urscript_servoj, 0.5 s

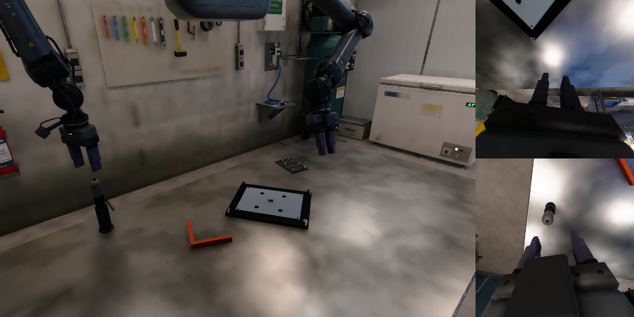R joints -29 96 -59 117 -3 -21 -37, 54 -475 258, -2 2 -100, 76 65 0, 61. L joints 10 62 -73 120 -1 -54 78, 295 244 254, 41 -3 -91, 9 100 1, 26. Torso joints 731. Base. Camera 939 -398 608, -82 40 -40, 44 90 -1
servoj([-0.5036, 1.6746, -1.0335, 2.0445, -0.0553, -0.3595, -0.6380]) # right
rq_move(90) # right
servoj([0.1686, 1.0855, -1.2729, 2.0887, -0.0131, -0.9483, 1.3648]) # left
rq_move(185) # left
set_torso([0.731])
set_base([0.000, 0.000, 0.0000])

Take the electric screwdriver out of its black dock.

servoj([-0.5403, 1.6452, -1.0746, 2.0254, 0.0463, -0.3891, -0.7743]) # right
rq_move(75) # right
servoj([0.1683, 1.0833, -1.2729, 2.0875, -0.0109, -0.9495, 1.3630]) # left
